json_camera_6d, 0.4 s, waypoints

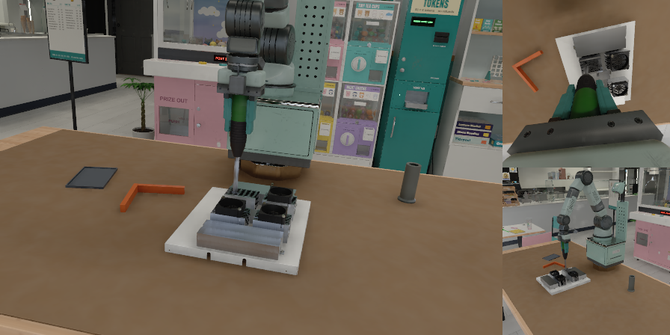R -27 -91 900, -7 94 33, 97 13 -18, 37. Camera 428, 7 -94 -33
{"arm": {"position": [-0.027, -0.091, 0.900], "rotation": [0.215, -0.309, 0.927, 0.974, 0.133, -0.181], "gripper": 0.037}}

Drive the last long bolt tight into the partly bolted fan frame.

{"arm": {"position": [-0.015, -0.128, 0.881], "rotation": [0.215, -0.308, 0.927, 0.974, 0.133, -0.182], "gripper": 0.001}}
